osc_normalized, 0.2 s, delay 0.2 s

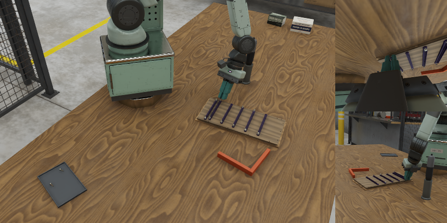R 139 327 37, 24 -35 -91, 83 56 0, 6. Camera 1068 -148 809, -74 19 -65, 24 97 1

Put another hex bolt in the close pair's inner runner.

[0.000, 0.000, -0.011, 0.000, 0.000, 0.000, 1.00]
